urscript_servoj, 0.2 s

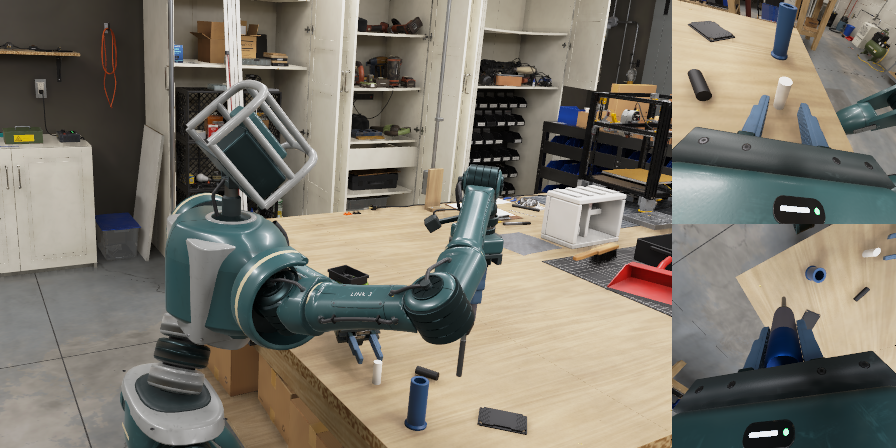R joints 128 67 -95 105 -66 115 -127, 370 -339 347, 0 0 -100, 18 98 0, 35. L joints 57 43 -86 97 -40 42 -90, 389 1 46, -18 -92 -34, -98 19 1, 41. Torso joints 318. Base. Camera -424 -1199 795, 48 83 -28, 87 -49 6
servoj([2.2419, 1.1700, -1.6494, 1.8290, -1.1558, 2.0154, -2.2194]) # right
rq_move(174) # right
servoj([1.0035, 0.7428, -1.5085, 1.6859, -0.6915, 0.7337, -1.5782]) # left
rq_move(161) # left
set_torso([0.318])
set_base([0.000, 0.000, 0.0000])

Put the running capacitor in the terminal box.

servoj([2.2433, 1.1684, -1.6483, 1.8275, -1.1542, 2.0173, -2.2186]) # right
rq_move(255) # right
servoj([0.9940, 0.7270, -1.5139, 1.6796, -0.7029, 0.7141, -1.5823]) # left
rq_move(160) # left
set_base([0.000, 0.000, -0.0001])
